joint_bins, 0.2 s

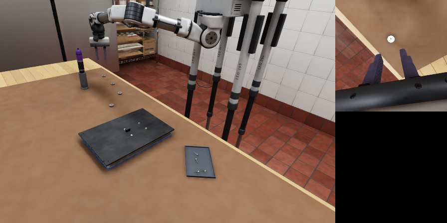R joints 31 105 111 66 68 78 22, 548 -561 128, 0 0 -100, 91 -41 0, 34. Torso joints 615. Base. Camera 1101 641 529, -59 -61 -52, -74 67 6

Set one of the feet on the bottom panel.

129 120 132 128 134 120 127 80 128 128 128 128
